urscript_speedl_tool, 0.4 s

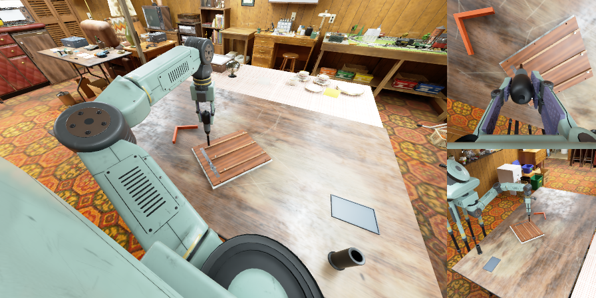R -74 375 529, 0 100 0, 100 0 -6, 36. Base. Head 28 47. Camera 1338, 0 73 68, 100 0 0

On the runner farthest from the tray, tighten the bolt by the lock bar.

speedl(in_tool([0.000, -0.002, 0.008, 0.00, 0.00, 0.00]), a=5)
rq_move(255)
set_base([0.000, 0.000, 0.000])
set_head([0.00, 0.00])
